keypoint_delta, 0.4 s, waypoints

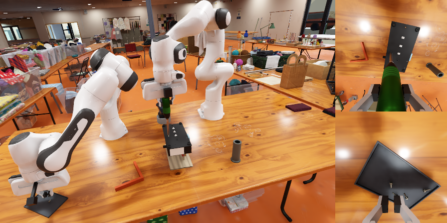R -553 610 556, 0 100 0, -97 0 -23, 9. L -32 331 790, 0 100 1, 95 0 32, 35. Camera 651, -3 43 90, 100 7 0

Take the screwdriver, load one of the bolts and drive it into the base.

R500500500504500501496500499 L500503499491500497509500504
